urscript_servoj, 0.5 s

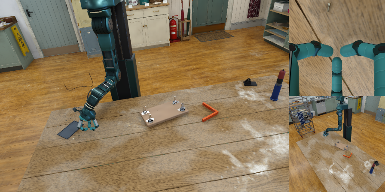R joints 5 -6 108 -35 -65 -139, 414 -112 55, 9 -17 -98, -72 67 -19, 15, tips 0 -16 136, 13 8 137, -13 8 136. Torso joints 715. Base. Camera 1237 426 870, -81 -16 -56, -12 99 -11
servoj([0.0949, -0.1014, 1.8893, -0.6029, -1.1259, -2.4271])
rq_move(230)
set_thumb([0.000, -0.016, 0.136])
set_index([0.013, 0.008, 0.137])
set_middle([-0.013, 0.008, 0.136])
set_torso([0.715])
set_base([0.000, 0.000, 0.0000])

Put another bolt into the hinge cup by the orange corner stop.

servoj([0.3007, 0.0483, 1.6082, -0.7324, -1.0218, -2.1816])
rq_move(229)
set_index([0.014, 0.008, 0.137])
set_base([0.000, 0.000, -0.0002])
